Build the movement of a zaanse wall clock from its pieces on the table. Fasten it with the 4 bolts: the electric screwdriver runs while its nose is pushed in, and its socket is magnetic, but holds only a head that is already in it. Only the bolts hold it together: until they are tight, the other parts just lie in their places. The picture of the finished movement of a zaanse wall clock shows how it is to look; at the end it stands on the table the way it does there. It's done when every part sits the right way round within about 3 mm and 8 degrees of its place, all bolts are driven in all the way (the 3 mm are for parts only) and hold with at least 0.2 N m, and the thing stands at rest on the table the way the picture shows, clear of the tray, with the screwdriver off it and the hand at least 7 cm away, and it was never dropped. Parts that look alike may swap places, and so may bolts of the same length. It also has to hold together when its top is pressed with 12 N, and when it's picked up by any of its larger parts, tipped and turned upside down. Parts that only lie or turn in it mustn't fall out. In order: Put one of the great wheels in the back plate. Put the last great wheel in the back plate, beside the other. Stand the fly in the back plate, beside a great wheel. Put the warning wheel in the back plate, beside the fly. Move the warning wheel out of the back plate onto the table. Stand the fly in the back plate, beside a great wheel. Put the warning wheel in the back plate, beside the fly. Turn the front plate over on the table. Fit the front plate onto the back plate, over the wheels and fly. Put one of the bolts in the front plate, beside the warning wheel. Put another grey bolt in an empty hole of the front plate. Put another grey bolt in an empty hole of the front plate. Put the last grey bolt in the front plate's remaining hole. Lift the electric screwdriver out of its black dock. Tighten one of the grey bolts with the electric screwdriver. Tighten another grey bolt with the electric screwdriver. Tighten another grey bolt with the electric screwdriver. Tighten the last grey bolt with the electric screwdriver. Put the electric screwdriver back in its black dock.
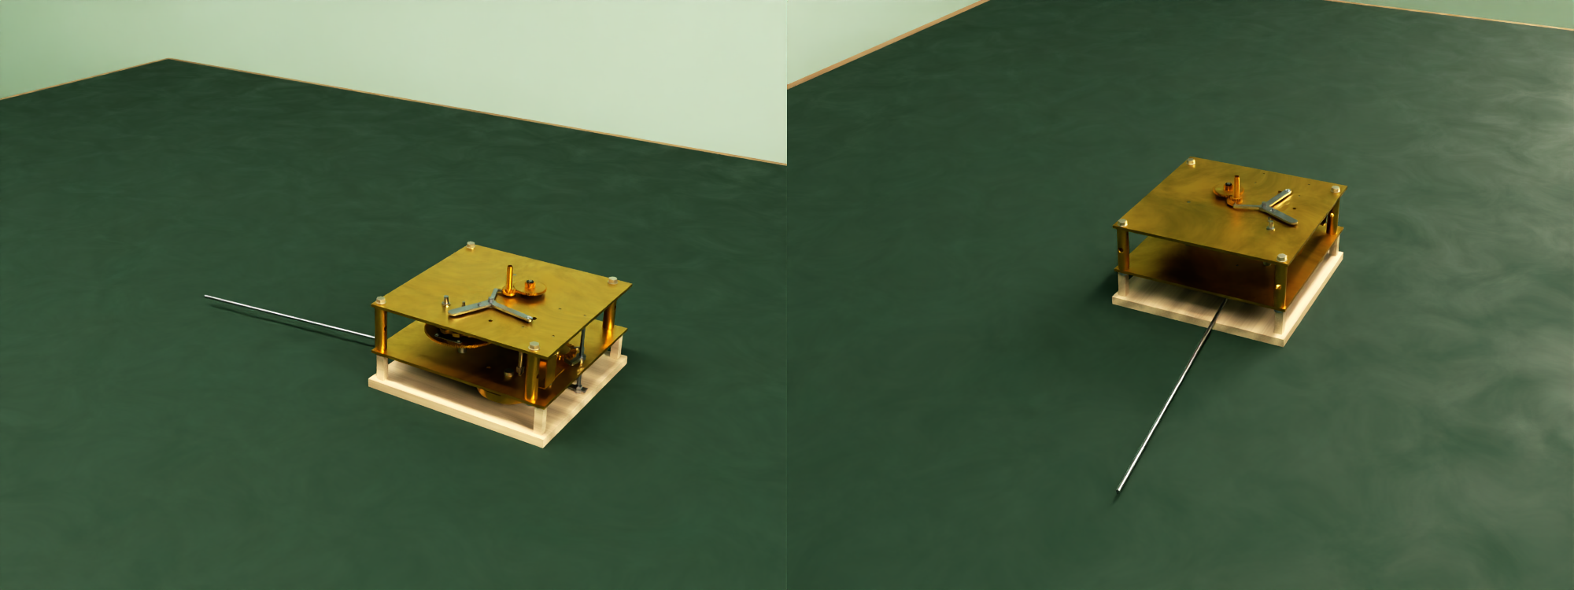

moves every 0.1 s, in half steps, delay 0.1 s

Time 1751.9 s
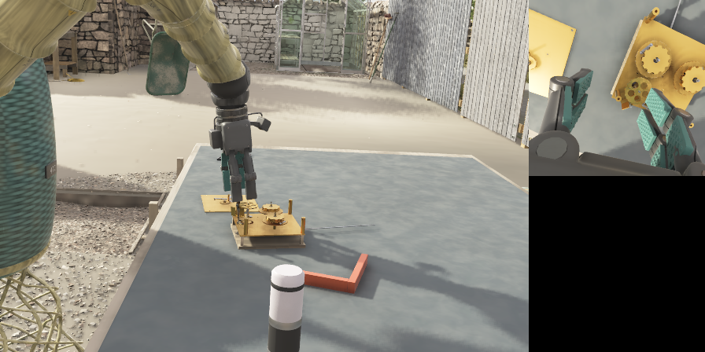C515 R490584543513599503527499404073e450478436

R477502456502496496500
R481502463502496498500
R488500477500496498500
R491500489
R498500496500500500500
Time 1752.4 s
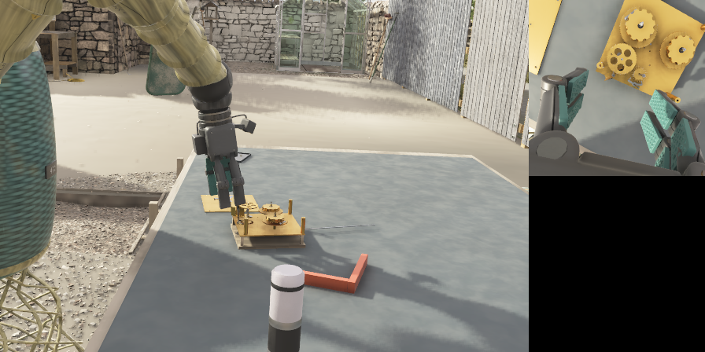C515 R484584532517598505531500405078e443479424

R500500500500500500505
hold
hold
R500500500500500500497
hold
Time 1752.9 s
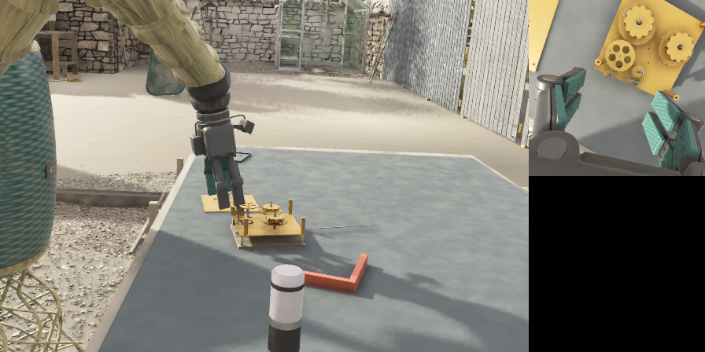C515 R484584532517598505531500405083e442479423

hold
hold
hold
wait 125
R500500502500500500503
R502500506500500500503
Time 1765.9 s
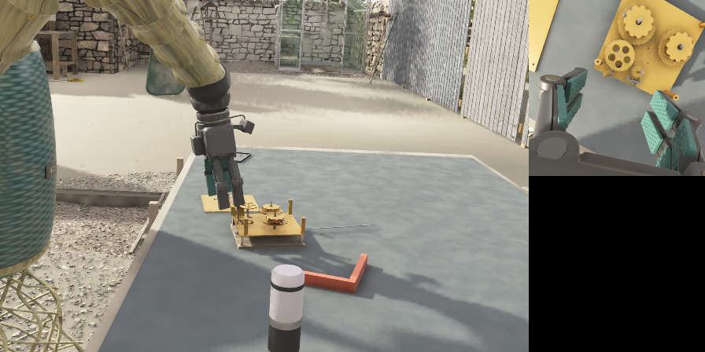C515 R484584532517598505531500405081e442479423

R507498510500500502491
R513498517498500504500
R520498525498500504490
R524498532498500504500
R529498534498500504496e531504536
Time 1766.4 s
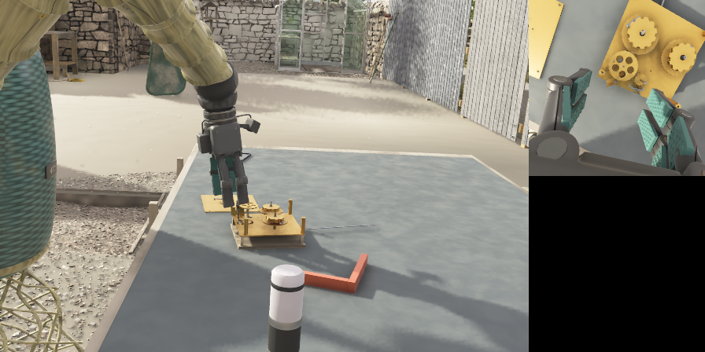C515 R487584535514599505532500405070e445479427

R531500536498500504500
R529500536498500504496
R525500534498500504500
R522500530500500504500
R518504523500500502500
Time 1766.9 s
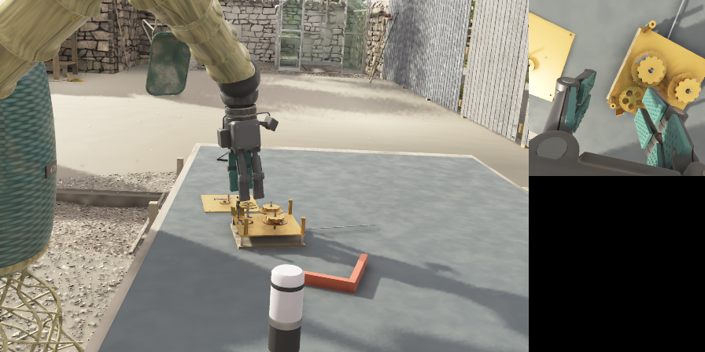C515 R494584545510599503531500405062e453480438

R511504515
R507504508500500500500
R502504502500500500503
R500504500500500500503
R498502500500500500503
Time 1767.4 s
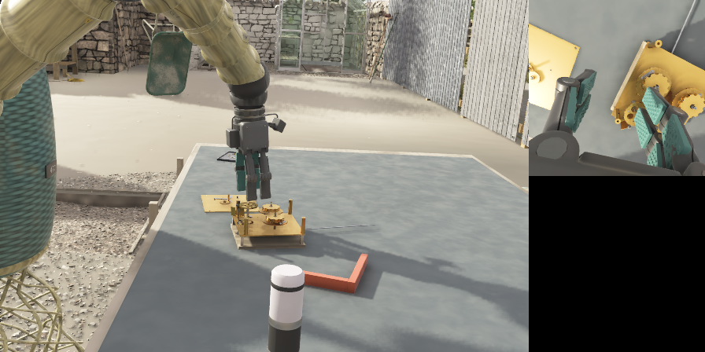C515 R497585549508600503531500405062e456481443

R500500500500500500496
hold
hold
hold
hold
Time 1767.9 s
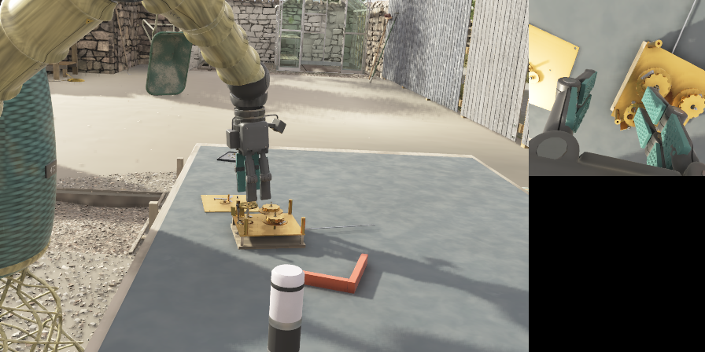C515 R498585549508600503531500405061e456481443

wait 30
R500502502
hold
R500500500
hold
hold
hold
hold
hold
hold
hold
hold
hold
hold
R500502500e504508496
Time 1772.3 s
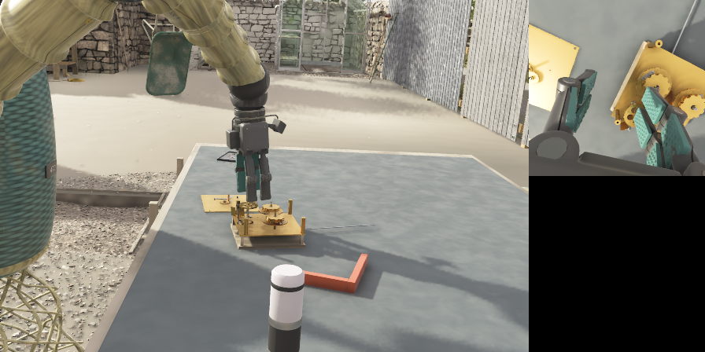C515 R498585549508600503531500405061e456481443

hold
hold
hold
hold
hold
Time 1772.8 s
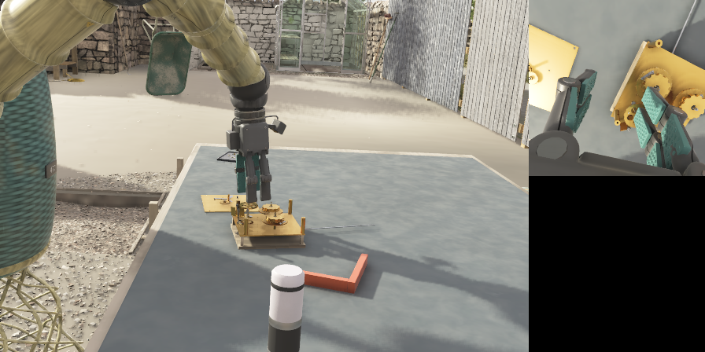C515 R498585549508600503531500405061e457482442

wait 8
R500502500
hold
hold
hold
hold
hold
hold
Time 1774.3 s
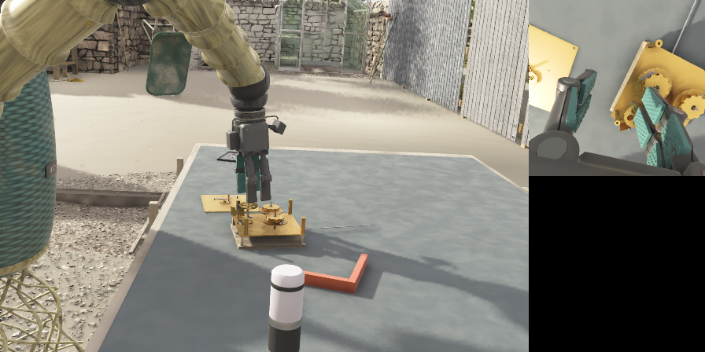C515 R498586549508600502531500405061e457482442

hold
hold
hold
hold
hold
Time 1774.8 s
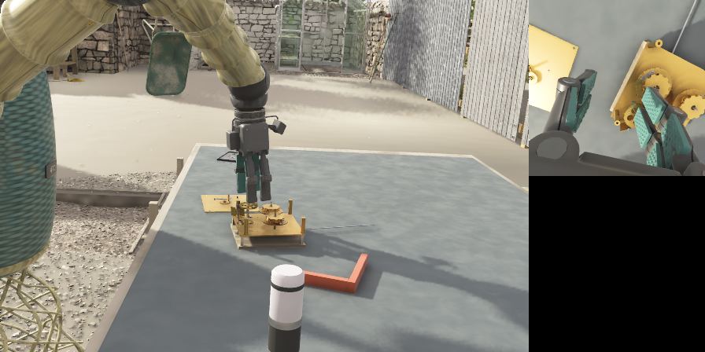C515 R498586549508600502531500405061e457482442

hold
hold
R498502502502500500500
hold
hold
hold
